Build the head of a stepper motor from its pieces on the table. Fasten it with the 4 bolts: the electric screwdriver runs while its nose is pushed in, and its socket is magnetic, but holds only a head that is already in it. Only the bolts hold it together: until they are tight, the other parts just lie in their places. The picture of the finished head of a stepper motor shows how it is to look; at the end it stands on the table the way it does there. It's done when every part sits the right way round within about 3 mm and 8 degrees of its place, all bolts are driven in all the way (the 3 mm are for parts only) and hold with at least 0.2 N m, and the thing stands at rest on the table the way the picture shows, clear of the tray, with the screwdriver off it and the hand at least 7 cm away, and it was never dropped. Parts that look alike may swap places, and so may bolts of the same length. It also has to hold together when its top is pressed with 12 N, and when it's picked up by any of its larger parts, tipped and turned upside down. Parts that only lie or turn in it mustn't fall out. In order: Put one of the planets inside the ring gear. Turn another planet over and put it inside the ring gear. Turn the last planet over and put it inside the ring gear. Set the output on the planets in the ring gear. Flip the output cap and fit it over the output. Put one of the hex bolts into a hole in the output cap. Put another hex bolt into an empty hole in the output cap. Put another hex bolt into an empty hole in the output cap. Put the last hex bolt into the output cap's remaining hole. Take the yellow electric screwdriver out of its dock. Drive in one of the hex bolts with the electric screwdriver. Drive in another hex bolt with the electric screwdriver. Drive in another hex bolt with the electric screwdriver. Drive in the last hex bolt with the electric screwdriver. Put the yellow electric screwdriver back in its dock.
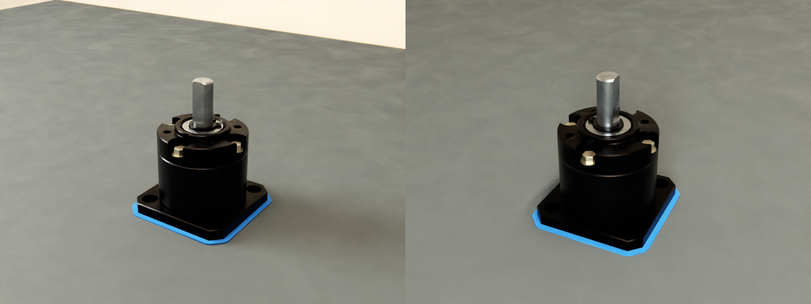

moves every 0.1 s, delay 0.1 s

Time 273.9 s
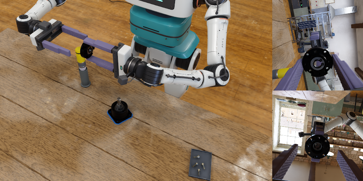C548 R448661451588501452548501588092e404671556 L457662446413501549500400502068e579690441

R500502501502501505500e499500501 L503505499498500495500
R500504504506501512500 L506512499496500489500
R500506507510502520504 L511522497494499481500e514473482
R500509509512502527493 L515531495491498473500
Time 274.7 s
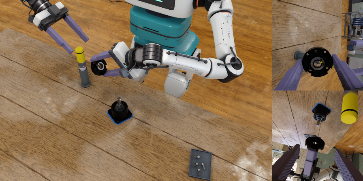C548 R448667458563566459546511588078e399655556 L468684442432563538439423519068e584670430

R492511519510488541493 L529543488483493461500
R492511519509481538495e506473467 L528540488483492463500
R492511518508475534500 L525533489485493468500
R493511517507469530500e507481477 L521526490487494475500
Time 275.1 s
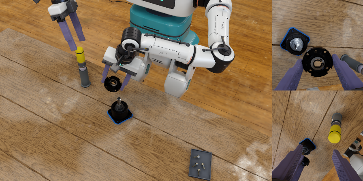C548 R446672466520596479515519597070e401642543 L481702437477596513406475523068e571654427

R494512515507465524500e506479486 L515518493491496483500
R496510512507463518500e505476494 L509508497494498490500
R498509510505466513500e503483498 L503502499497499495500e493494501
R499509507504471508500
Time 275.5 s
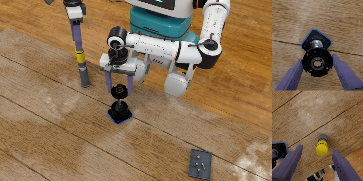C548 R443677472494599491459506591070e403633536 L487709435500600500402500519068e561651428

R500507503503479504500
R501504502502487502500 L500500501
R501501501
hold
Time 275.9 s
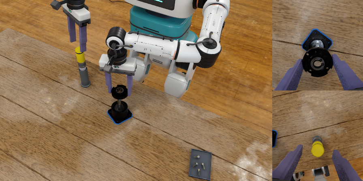C548 R443680474490599492435500576070e404632536 L487709434501600500402501519068e560650429

hold
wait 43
L499500499
L499501497
L499501496
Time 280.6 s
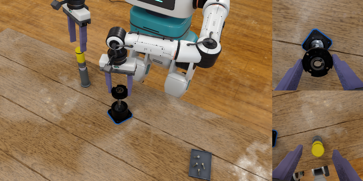C548 R443680474490599492436500576070e404632536 L486709434500600500402500519068e560650429

L499501495
L499501495
L499502495
L499501495
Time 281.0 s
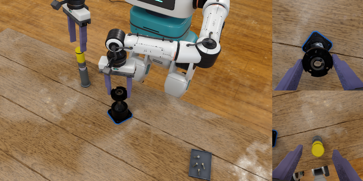C548 R443680474490599492436500576070e404632536 L486710432500600500402500519068e560650429

L499501495
L499502496
L499504497
L500505498
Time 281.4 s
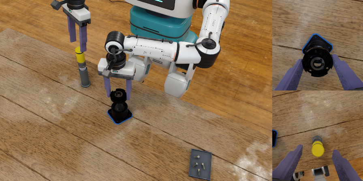C548 R443680474490599492436500576070e404632536 L486711430500600500402500519068e560651429

L500505499
L500504500
L500504500
L500505500
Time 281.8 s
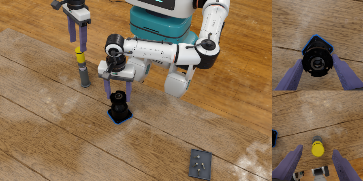C548 R443680474490599492435500576070e404632536 L485713430501600500402500519068e560652429

L500504500
L500502499
L500501499
L499501498
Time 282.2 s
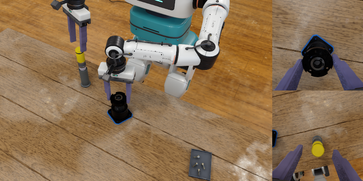C548 R443680474490599492436500576070e404632536 L485715430500600500402500519068e560653429

L500501498
L501501500
L501500501
L500500502
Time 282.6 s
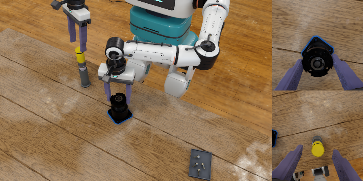C548 R443680474490599492436500576070e404632536 L486715429500600500402500519068e560653429

hold
L499500501
hold
L500500499
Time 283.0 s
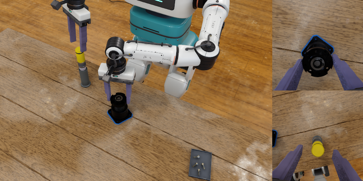C548 R443680474490599492436500576070e404632536 L485716430500600500402500519068e560653429

hold
L501500501
L501501501
L500503500
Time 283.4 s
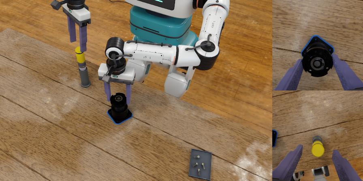C548 R443680474490599492436500576070e404632536 L485716430500600500402500519068e560653429

L500504500
L500505501
L500505501
L500505501
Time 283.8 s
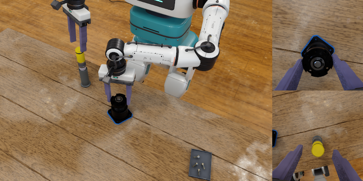C548 R443680474490599492436500576070e404632536 L486718430500600500402500519068e560654429

L501506500
L501506499
L501505499
L500505499
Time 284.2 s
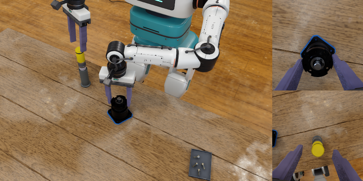C548 R443680474490599492436500576070e404632536 L486720430500600500402500519068e560656429

L499505499
L499505500
L500504500
L500503500
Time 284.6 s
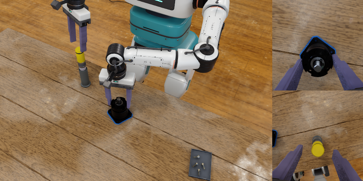C548 R443680474490599492436500576070e404632536 L486723429501600500402501519068e560657430

L500502500500499500500
L499502500500498500500
hold
L500500500500501500500
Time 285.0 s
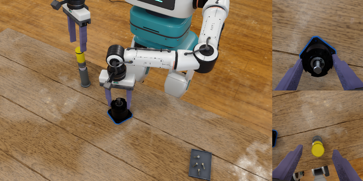C548 R443680474490599492436500576070e404632536 L486724429501600500402501517068e560657430

L500500500500503500500
L500500500500503500500
L500501501
L500500501500499500500
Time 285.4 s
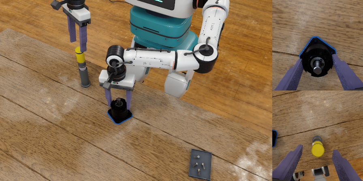C548 R443680474490599492436500576070e404632536 L486724429501600500402501520068e560657430

L500500500500497500500
hold
L500500500
L500501499
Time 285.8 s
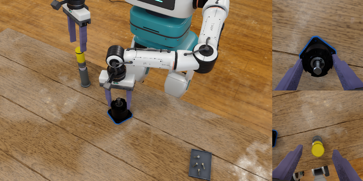C548 R443680474490599492436500576070e404632536 L486724430501600500402501518068e560658430

L500502499500501500500
L500503500
hold
hold
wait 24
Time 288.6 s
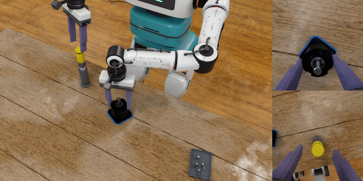C548 R443680474490599492436500576070e404632536 L486725430501600500402501518068e560658430

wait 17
L500502499500500500522
hold
hold
hold
hold
hold
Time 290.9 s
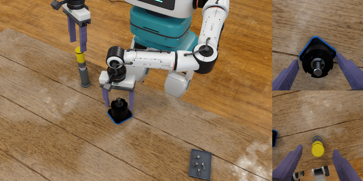C548 R443680474490599492436500576070e404632536 L486725429501600500402501518090e560658430

L500498500
L500495500
L500489500
L500484501
L499480502
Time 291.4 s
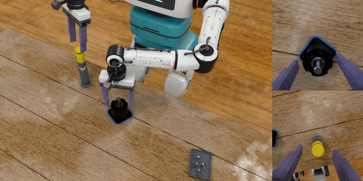C548 R443680474490599492436500576070e404632536 L486723429501600500402501518090e560657430

L498479501
L498482500
L500488500e500491499
L501493500
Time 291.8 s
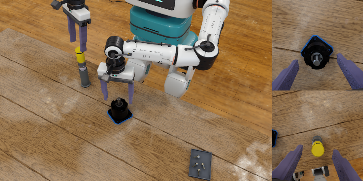C548 R443680474490599492436500576070e404632536 L485714430501600500402500518090e559653429

hold
hold
hold
hold
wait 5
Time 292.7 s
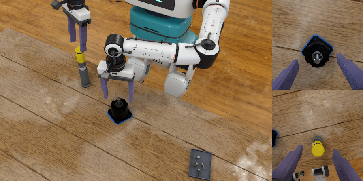C548 R443680474490599492436500576070e404632536 L485713430501600500402501518090e559651429

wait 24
L500500500500500500470
L503498498
L506494495
L512488490
L518483486
L525481481
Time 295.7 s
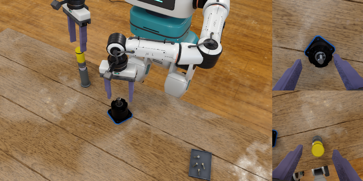C548 R443680474490599492435500576070e404632536 L488710427501600500402500518064e562650428

L532481477
L537485476
L538489475
L540492474e536494498
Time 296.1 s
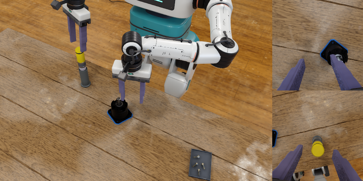C548 R443680474490599492435500576070e404632536 L501702418500600500402500518060e575647426

L540494474500499500500
L539498474
L538502474
L539506472
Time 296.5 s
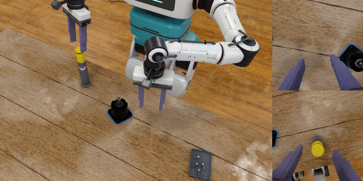C548 R443680474490599492435500576070e404633536 L519699407500600500402500518060e590646426

L541508471
L541509471e526500506
L539509471
L538513471
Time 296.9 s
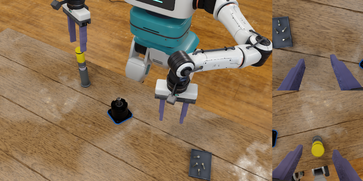C548 R443679474490599492435500576070e404632536 L537703395500600500402500518060e603647428

R500501500 L537519472500499500500
L535523475
L532527479
L527527482
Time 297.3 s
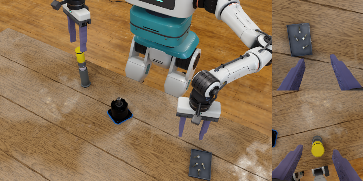C548 R443680474490599492436500576070e404632536 L553710383499600501401499517060e610649431

L521525485
L515520489
L509514493
L504507496
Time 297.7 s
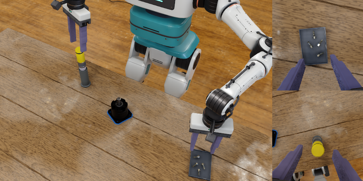C548 R443680474490599492436500576070e404632536 L563721377500600501401499517060e613653432

hold
hold
hold
hold
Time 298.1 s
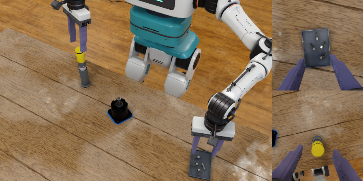C548 R443680474490599492436500576070e404632536 L564723376500600501401500517060e613653432

hold
hold
hold
hold
hold
hold
hold
L500501500
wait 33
L500500500500497500468
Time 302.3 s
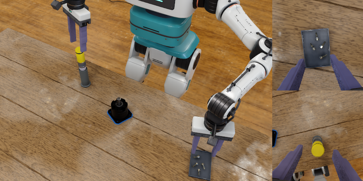C548 R443680474490599492436500576070e404632536 L564723376500600501401500517060e613654432

L500501500500492500500
L501502501500485500500e501497500
L501503502500475500500
L500504502500466500500
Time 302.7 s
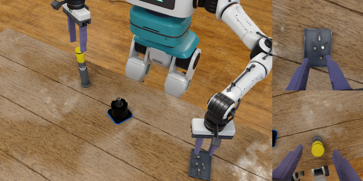C548 R443680474490599492435500576070e404632536 L564724376500600500400500499029e613653433

L500505502500459500500
L501505503500454500500
L502505503500452500500
L501506502500452500500e502501501
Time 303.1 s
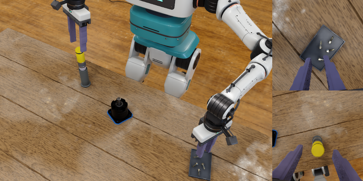C548 R443680474490599492435500576070e404632536 L564726378500600500420500439028e614654433

L501507502500452500500
L501506503500454500500
L502505503501459500500
L501504502501467500500
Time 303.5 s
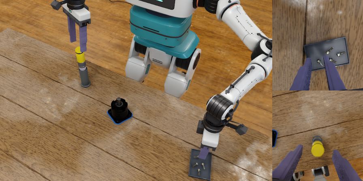C548 R443680474490599492436500576070e404632536 L564729379500600500479500402028e615656434

L500503501500477500500
L500502501500486500500
L500501500500494500500
L500500500
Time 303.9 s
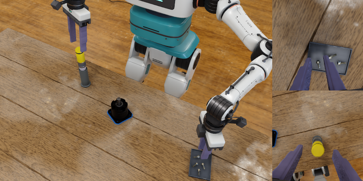C548 R443680474490599492436500576070e404632536 L565730379500600500510500400028e615657434

hold
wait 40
L500500500500500500484
L500501500
L500502500
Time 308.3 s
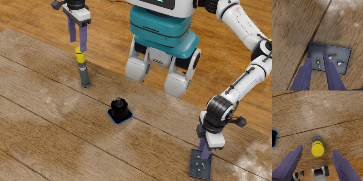C548 R443680474490599492436500576070e404632536 L564730379500600500509500400028e615657434

L501504500500499500500
L501505500
L501506500
L500506500
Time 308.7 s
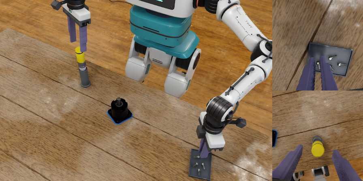C548 R443680474490599492436500576070e404632536 L565731379500600500510500401012e615657434

L500506500500499500500
L500506500
L500507500
L499507500
